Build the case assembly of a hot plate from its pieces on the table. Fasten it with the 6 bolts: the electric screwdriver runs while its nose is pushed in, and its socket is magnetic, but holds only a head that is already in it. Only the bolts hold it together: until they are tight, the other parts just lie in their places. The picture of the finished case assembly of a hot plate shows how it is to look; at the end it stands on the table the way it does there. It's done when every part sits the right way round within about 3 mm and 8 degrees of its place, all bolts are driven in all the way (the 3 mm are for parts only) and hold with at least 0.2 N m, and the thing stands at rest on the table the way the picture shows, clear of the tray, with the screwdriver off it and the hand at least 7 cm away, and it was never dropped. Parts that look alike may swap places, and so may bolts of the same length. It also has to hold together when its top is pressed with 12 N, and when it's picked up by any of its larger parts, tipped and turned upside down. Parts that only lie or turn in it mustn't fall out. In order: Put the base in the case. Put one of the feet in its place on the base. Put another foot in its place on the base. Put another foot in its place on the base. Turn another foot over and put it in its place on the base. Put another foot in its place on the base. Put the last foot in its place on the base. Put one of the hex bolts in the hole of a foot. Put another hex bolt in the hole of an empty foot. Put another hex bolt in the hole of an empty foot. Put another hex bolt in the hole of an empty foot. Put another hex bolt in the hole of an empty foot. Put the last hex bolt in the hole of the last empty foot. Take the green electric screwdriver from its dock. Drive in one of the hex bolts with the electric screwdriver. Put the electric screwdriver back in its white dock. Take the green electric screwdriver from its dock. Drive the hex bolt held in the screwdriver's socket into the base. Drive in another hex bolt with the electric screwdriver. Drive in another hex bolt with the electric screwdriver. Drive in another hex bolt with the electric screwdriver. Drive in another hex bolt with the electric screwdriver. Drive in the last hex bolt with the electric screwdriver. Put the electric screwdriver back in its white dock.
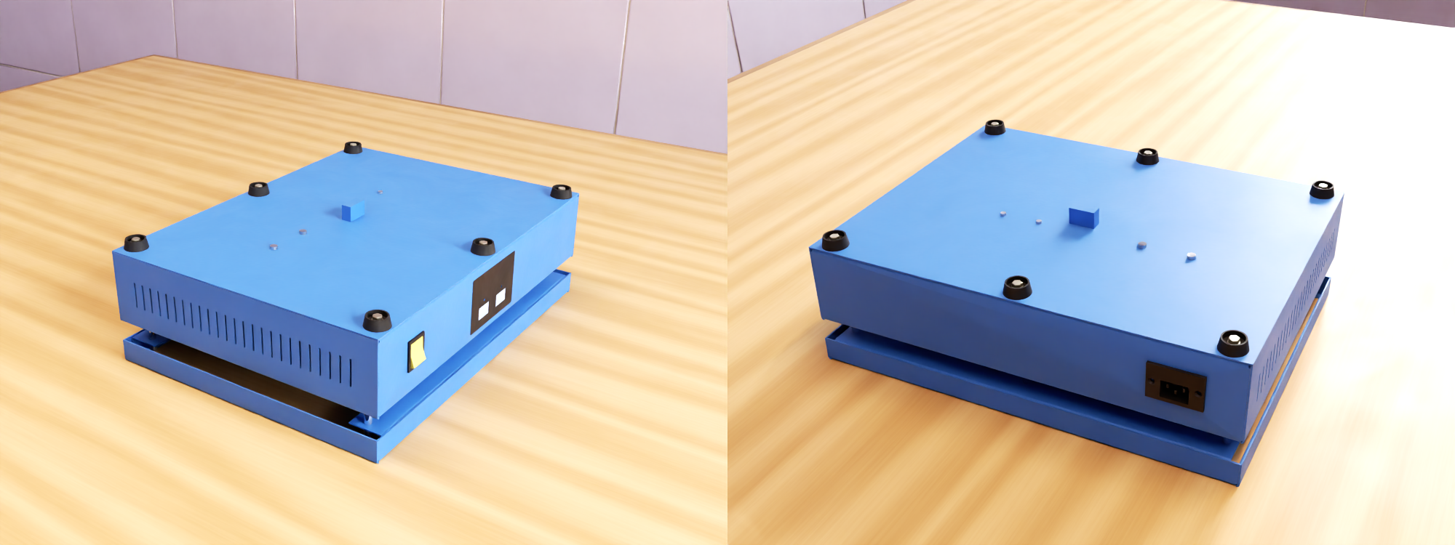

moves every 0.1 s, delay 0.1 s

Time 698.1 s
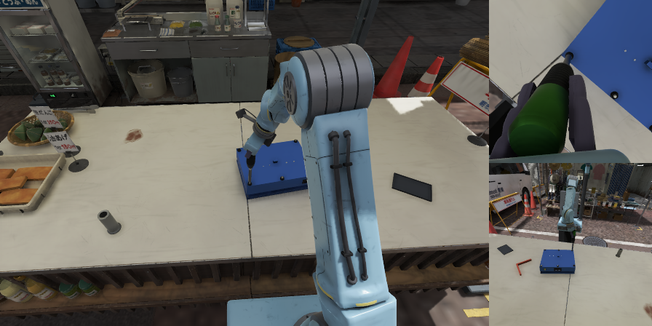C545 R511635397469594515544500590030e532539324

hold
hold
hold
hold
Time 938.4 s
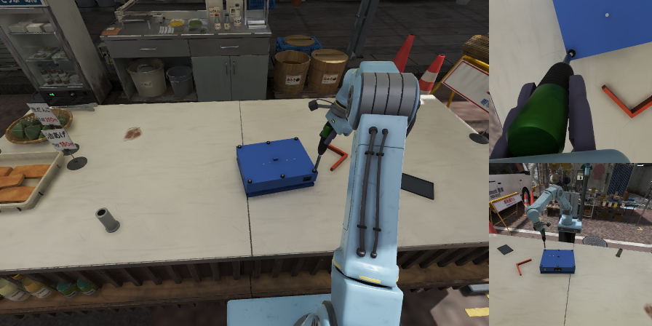C545 R574631409467594498498501600030e563552338

R507497495500542500500
R508497495500539500500
R506498496500530500500
R503498497500520500500
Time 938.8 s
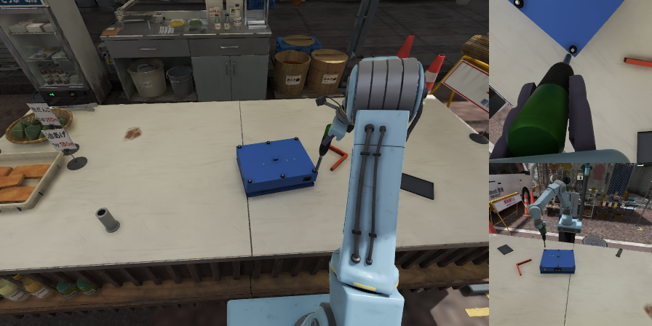C545 R576630407472594518555500583030e557545332

R502499499500511500500
hold
hold
hold
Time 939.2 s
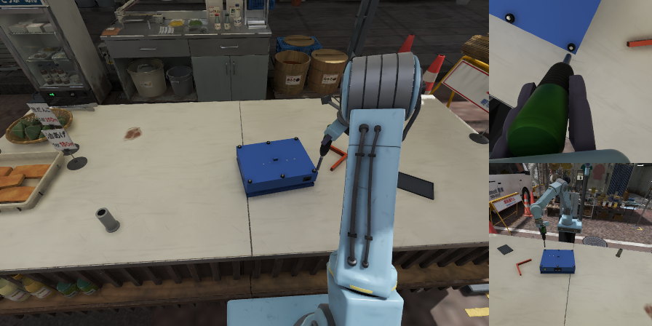C545 R577630406475594522566500575030e556544331

hold
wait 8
R499500502
R498501505
R497503508
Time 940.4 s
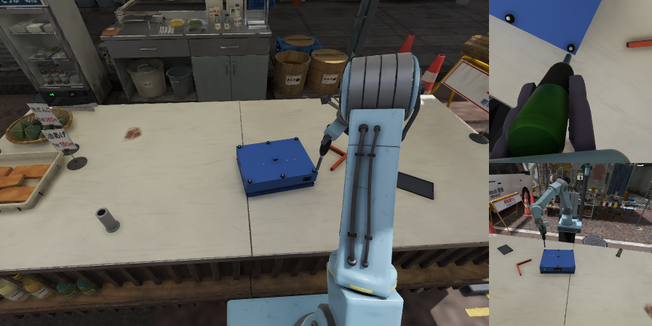C545 R577630407475594522566500575030e555545332

R497505508
R497504505
R499502502
R500500500
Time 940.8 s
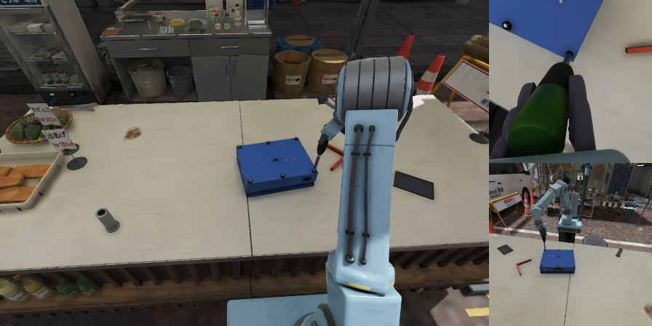C545 R576632410475594522566500575030e555547334

hold
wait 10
R501499499
hold
hold
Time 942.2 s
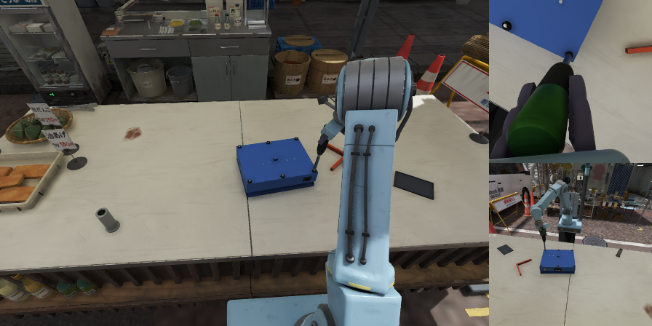C545 R576632409475594522566500575030e555547334

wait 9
R500501499
R500503499
R500505500e500507500
R500505500
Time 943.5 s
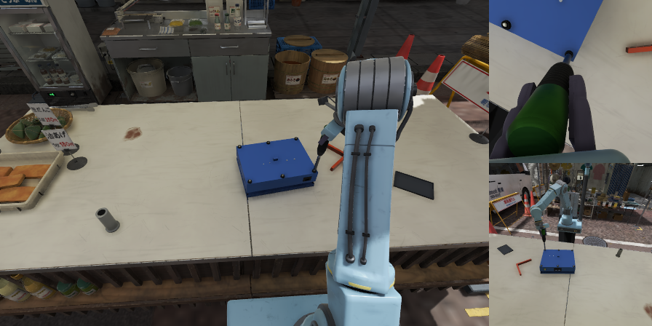C545 R576633409475594522566500575030e555547334

R500502500
R500497500
hold
hold
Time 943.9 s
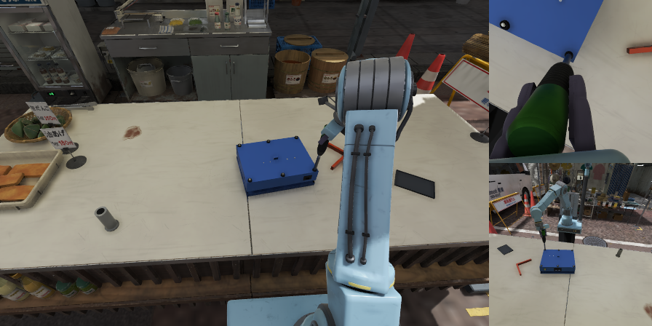C545 R576632409475594522566500575030e555547334

hold
hold
hold
hold
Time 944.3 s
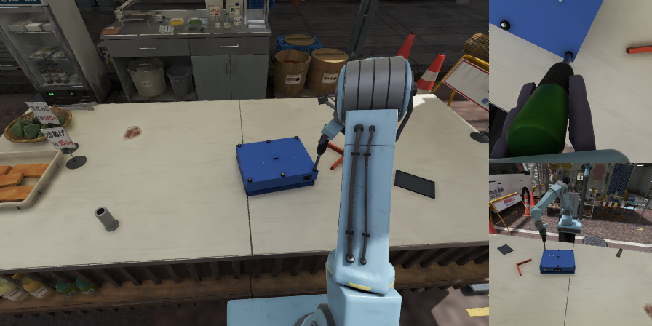C545 R576632409475594522566500575030e555546334

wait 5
R500499500
R499498500
hold
R500500500
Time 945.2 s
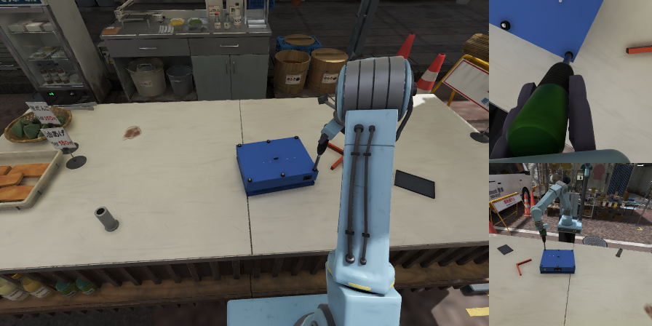C545 R576632409475594522566500575030e555546334

R501502500
R500503500
R500505500
R500506500
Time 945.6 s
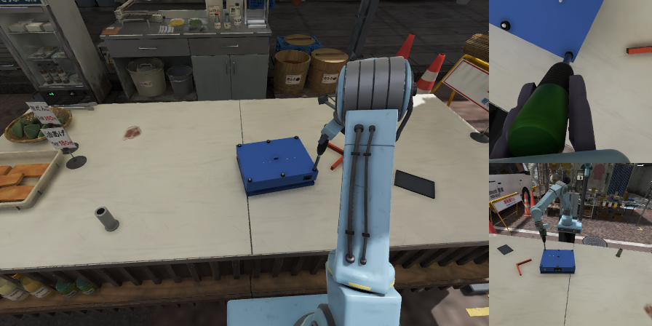C545 R576632410475594522566500575030e555547334

R500505500
hold
hold
hold
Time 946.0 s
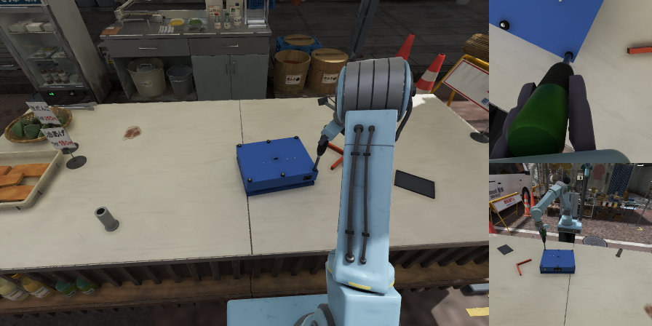C545 R576633410475594522566500575030e555547335

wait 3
R499504500
R499505500
R499505501
R499505501
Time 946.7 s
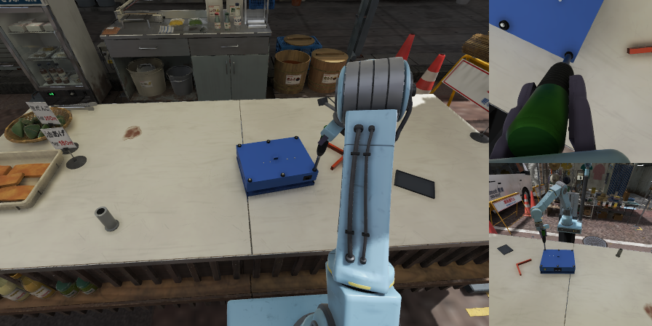C545 R576633409475594522566500575030e555547335

hold
R500505500
R500506500
hold
